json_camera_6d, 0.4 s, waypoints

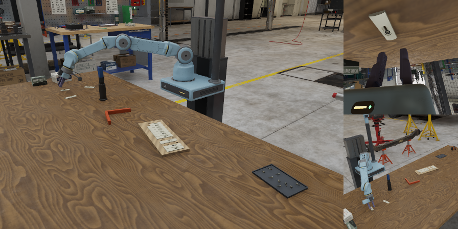R -702 -185 1687, -43 90 9, 53 34 -78, 28. Base. Camera 551, 0 -92 -40
{"arm": {"position": [-0.702, -0.185, 1.687], "rotation": [0.729, 0.286, 0.622, 0.531, 0.337, -0.777], "gripper": 0.028}, "base": [0.000, 0.000, 0.000]}

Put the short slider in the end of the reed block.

{"arm": {"position": [-0.703, -0.162, 1.700], "rotation": [0.725, 0.287, 0.626, 0.531, 0.345, -0.774], "gripper": 0.028}, "base": [0.000, 0.000, 0.000]}
